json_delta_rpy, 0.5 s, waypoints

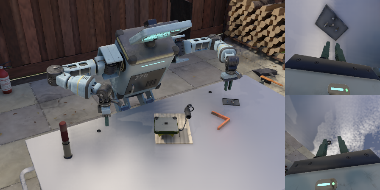R 303 -383 86, -1 0 -100, 94 -33 0, 34. L 346 494 90, -1 -1 -100, -17 -98 1, 18. Base. Camera 1717 -903 1170, -75 40 -52, 48 88 0

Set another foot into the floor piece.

{"right": {"position": {"x": -45.7, "y": -34.6, "z": -46.8}, "rotation": {"roll": 0.0, "pitch": -0.1, "yaw": -5.9}}, "left": {"position": {"x": 0.0, "y": 0.0, "z": 0.1}}, "base": {"forward": 0.1, "left": 0.0, "turn_left": 0.0}}
